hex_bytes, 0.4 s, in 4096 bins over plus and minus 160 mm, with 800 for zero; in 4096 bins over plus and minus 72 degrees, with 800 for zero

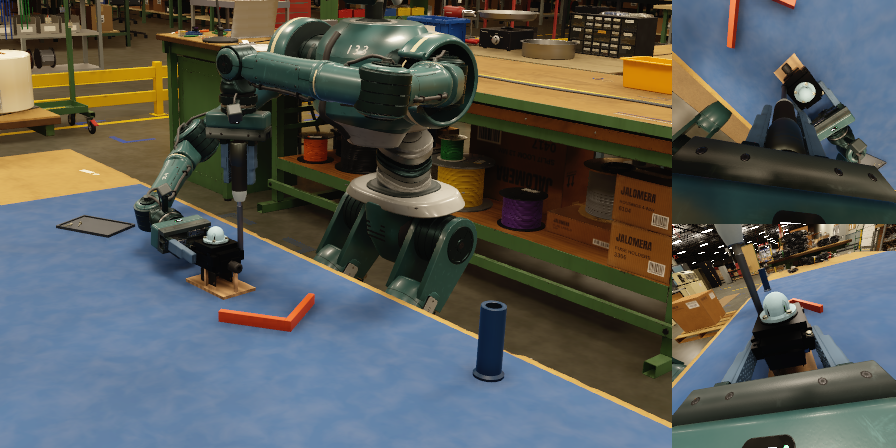R -232 559 1604, 67 14 -73, -73 0 -68, 72. L -169 404 1582, 1 100 -1, -98 1 20, 34. Base. Camera 1377, 1 30 96, 100 -2 0

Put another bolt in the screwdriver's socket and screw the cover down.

80080080080080080070A800800812800800800FF8800800800
